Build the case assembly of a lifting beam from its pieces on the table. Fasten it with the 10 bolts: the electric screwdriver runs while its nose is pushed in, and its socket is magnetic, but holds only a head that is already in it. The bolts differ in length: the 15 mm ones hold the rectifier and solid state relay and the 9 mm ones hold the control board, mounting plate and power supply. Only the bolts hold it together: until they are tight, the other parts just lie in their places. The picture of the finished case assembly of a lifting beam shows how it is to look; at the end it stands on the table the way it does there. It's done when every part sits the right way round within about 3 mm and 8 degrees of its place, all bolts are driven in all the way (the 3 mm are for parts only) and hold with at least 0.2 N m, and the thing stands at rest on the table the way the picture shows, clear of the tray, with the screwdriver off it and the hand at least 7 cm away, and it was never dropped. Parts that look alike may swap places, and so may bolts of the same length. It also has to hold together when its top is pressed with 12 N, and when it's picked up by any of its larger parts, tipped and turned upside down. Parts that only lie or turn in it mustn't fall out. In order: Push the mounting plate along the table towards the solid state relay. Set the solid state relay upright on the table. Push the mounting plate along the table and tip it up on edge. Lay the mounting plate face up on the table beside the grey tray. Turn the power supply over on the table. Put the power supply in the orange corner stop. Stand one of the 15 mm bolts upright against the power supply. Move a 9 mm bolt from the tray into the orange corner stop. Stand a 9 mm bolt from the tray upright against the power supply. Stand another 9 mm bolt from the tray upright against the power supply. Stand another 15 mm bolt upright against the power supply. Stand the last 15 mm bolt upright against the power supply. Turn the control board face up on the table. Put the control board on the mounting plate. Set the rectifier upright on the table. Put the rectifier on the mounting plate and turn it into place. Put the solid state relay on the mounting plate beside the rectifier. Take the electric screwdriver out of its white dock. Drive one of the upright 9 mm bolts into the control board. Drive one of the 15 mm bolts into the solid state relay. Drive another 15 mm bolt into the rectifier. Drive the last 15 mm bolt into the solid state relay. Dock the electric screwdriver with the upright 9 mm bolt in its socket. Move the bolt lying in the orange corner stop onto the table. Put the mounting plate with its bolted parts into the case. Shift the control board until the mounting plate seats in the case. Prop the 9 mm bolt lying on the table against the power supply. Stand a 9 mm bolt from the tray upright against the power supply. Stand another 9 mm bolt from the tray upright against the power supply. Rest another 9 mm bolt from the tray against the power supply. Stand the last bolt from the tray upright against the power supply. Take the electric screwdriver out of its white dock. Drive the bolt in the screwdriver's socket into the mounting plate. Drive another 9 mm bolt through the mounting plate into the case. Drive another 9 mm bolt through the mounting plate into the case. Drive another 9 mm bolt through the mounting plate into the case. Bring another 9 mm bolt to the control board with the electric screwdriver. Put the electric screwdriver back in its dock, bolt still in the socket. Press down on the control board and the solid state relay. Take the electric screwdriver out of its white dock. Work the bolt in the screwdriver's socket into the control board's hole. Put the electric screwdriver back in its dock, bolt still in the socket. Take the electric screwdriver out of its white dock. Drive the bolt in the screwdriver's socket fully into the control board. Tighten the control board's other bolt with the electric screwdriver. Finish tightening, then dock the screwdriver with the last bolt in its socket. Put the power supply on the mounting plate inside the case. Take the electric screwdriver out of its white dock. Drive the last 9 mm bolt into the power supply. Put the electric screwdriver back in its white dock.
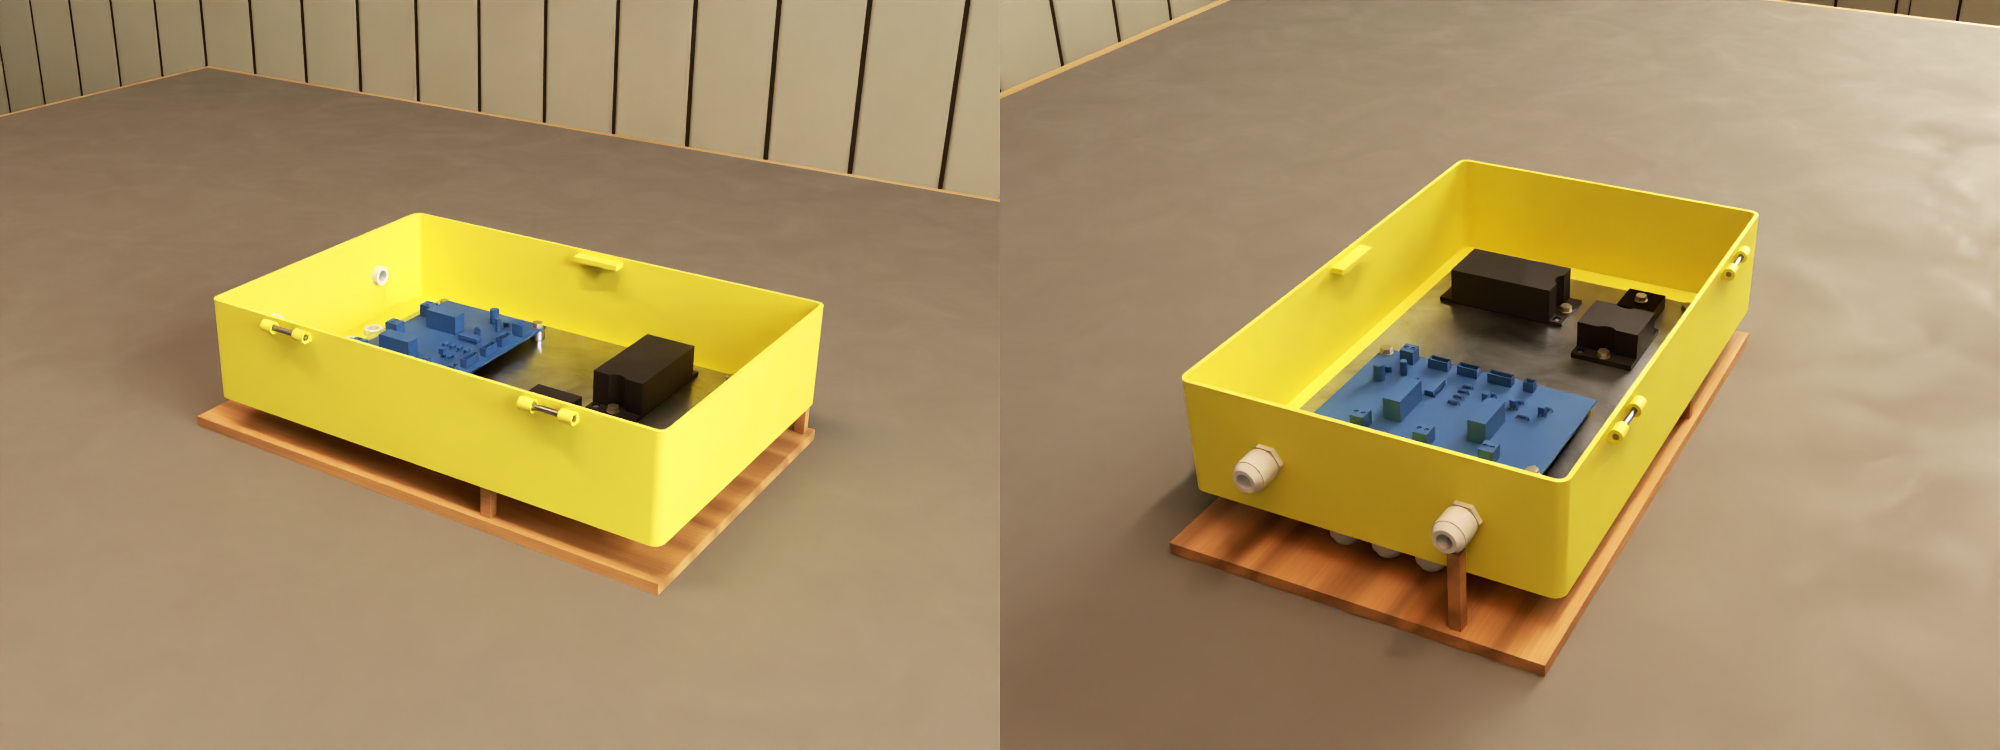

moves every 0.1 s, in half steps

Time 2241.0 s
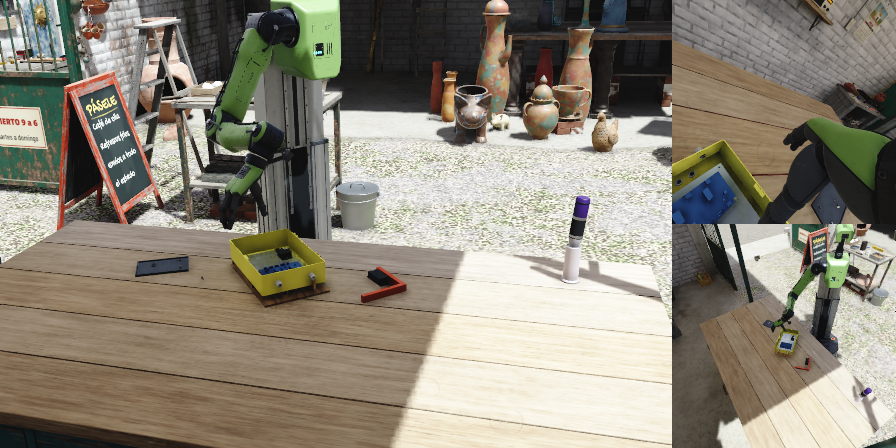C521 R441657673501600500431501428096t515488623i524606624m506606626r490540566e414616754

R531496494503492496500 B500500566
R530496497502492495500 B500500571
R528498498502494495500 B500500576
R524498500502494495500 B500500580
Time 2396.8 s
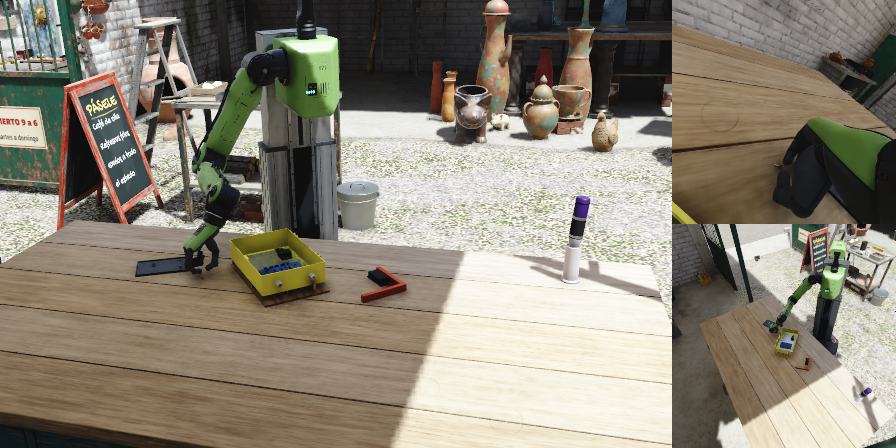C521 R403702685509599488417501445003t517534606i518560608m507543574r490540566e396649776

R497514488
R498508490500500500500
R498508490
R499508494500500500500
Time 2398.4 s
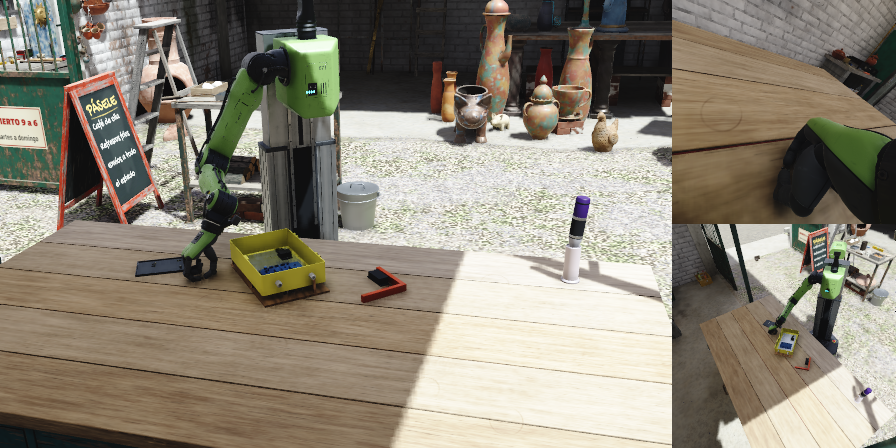C521 R402706682511599488417502444000t518536606i519559607m507543573r490540565e398650774

Rm500500497r500500497
Rm500500497r500500497
R501504502500500500500i500498500m500500497
Rt500501499m500500497r500500497
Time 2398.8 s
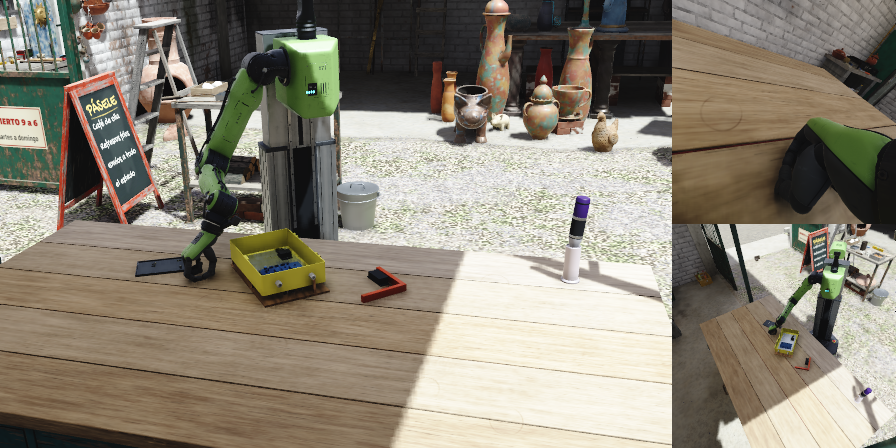C521 R402706682511599488417502444000t518541604i519555605m507543569r490540561e398650774

Rt500502499i500497500m500500497r500501497
Rm500500497
Rm500500497r500501498
Rt500503499i501497499r500501498
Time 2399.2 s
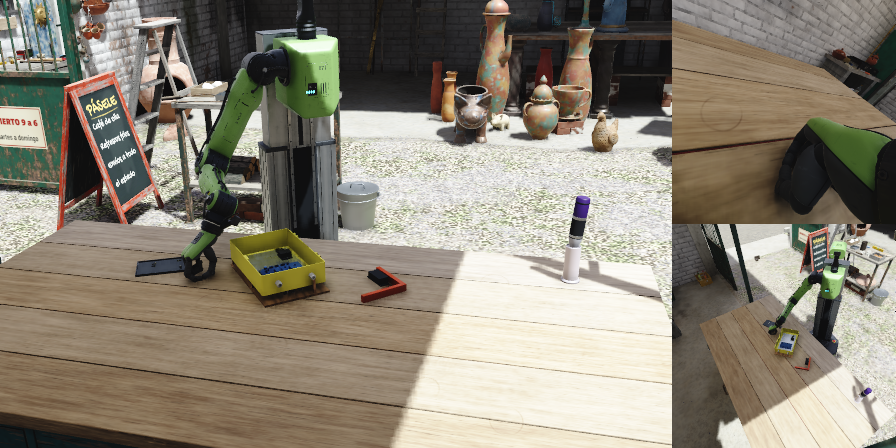C521 R402706682511599488417502444000t518541604i519554606m507543565r490541558e398650774

Rm500501498
Rr500501499
R501504502r500501499
Rm500501499
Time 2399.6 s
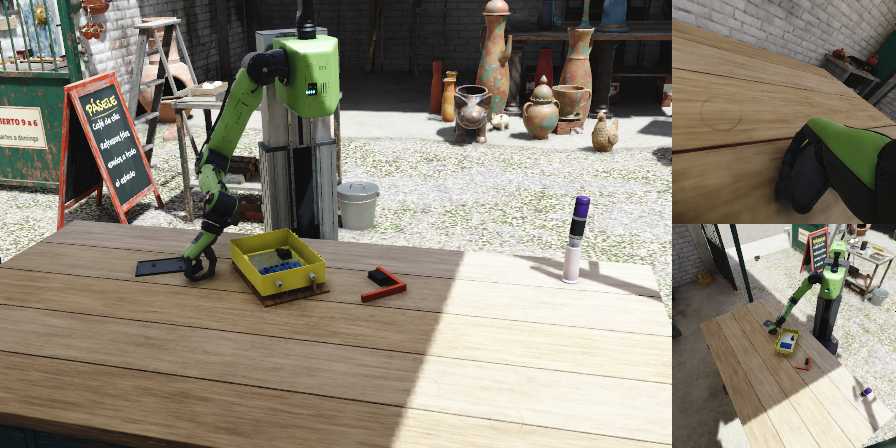C521 R402706682511599488417502444000t518541604i520555606m507544563r490543556e398650774

Ri500496499
Rt500503499
R501502502
hold
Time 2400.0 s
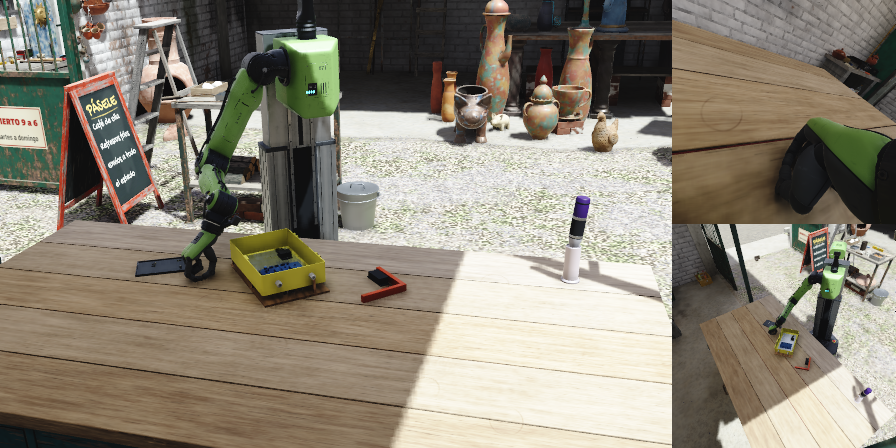C521 R402706682511599488417502444000t518541605i519554606m507545563r490543556e398650774

R499502503
hold
hold
R498500501
hold
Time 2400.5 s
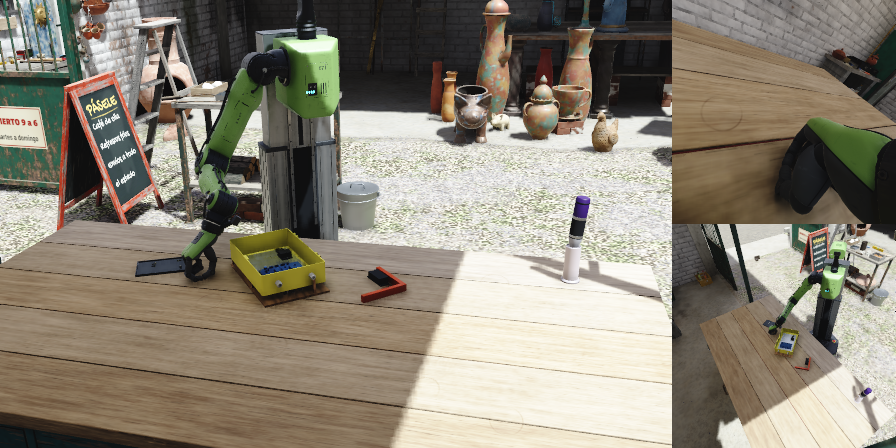C521 R402706682511599488417502444000t518541605i519554606m507545563r490543556e398650774

Rt501504498i501496498
R501500502
R501498502
R500496500
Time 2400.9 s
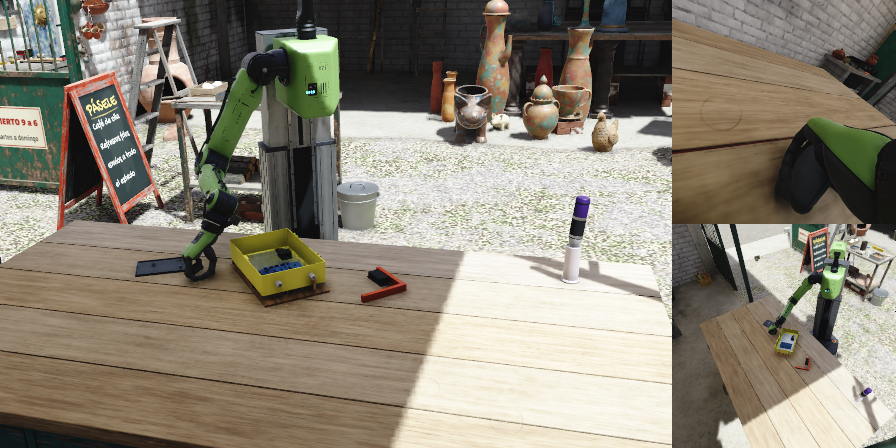C521 R402706682510599488417502444000t518541605i519554606m507545563r490543556e398650774

R499494498
R501492497500500500500t500504499
R502494499
hold
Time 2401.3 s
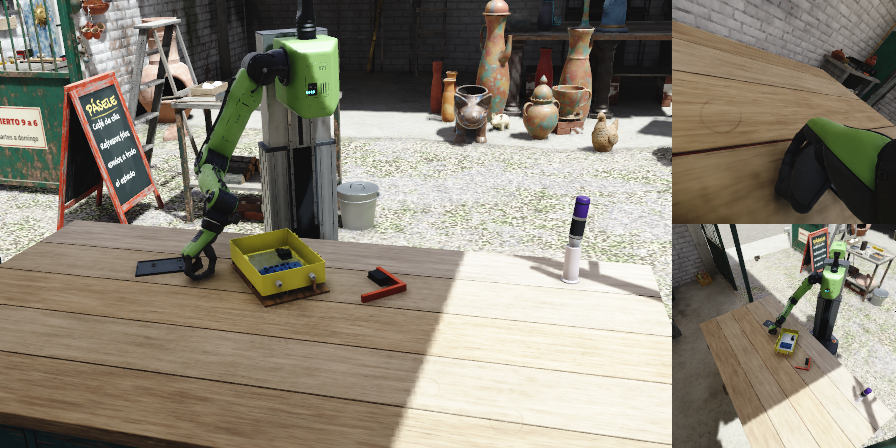C521 R402705682510599488417502444000t518541605i519554607m507545563r490543556e398649774

Rt500504498i500495497
hold
Ri501495497
hold
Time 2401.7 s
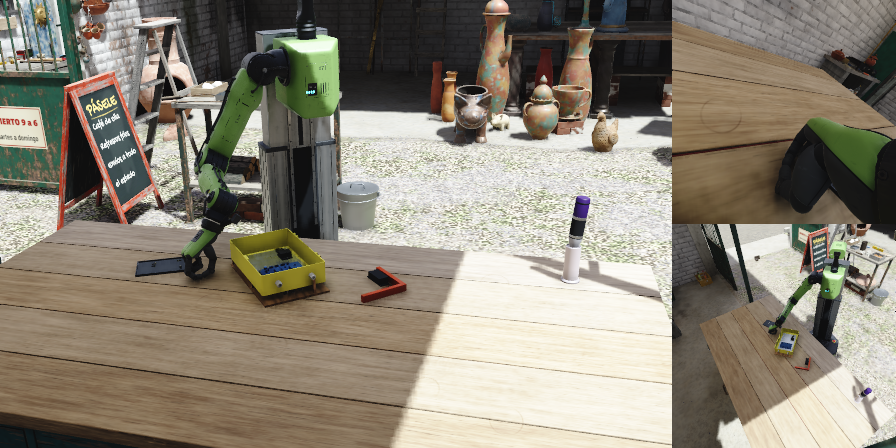C521 R402705682510599488417502444000t518541605i519554607m507545563r490543556e398649774

R500496500500502500500i501496498
R500494500t501503499
R500490500t500502499
R500490500i500497498m500500501
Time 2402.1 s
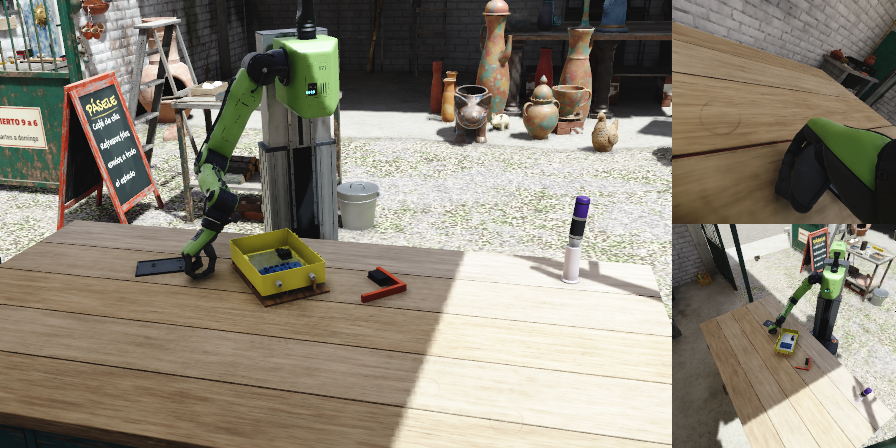C521 R402704682510599487416501445000t518541606i519554607m507545563r490543556e398649774

Rt500502499r500500501
R500496500500500500500m500500502
Rr500499502
hold
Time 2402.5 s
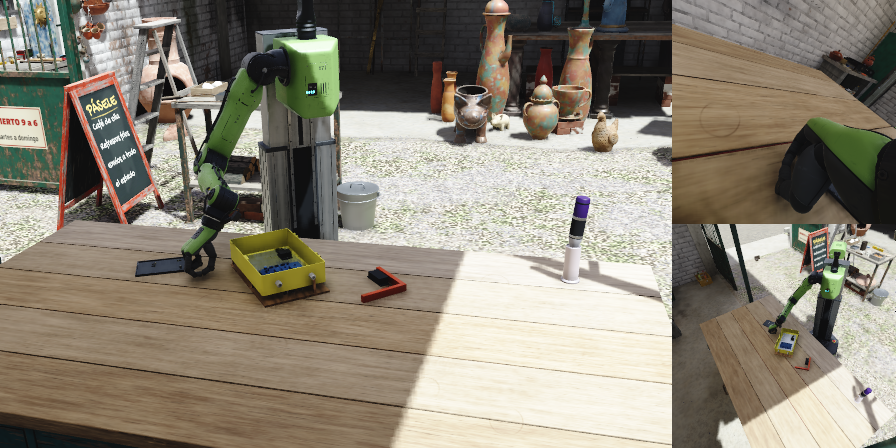C521 R402703682509599487416501445000t518541606i519554607m507545564r490542557e397649774

Rt500501500m500499501
hold
hold
hold
Rm500500501r500500501
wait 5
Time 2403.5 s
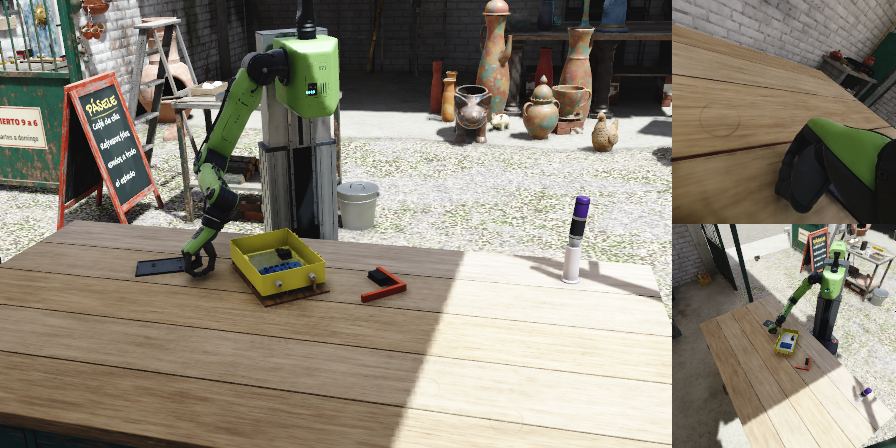C521 R402703682509599487416501445000t518541606i519554607m507544566r490542559e397649774

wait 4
R500496500
R500488500501500502500
R498474501499502503500
R497458499498504505500
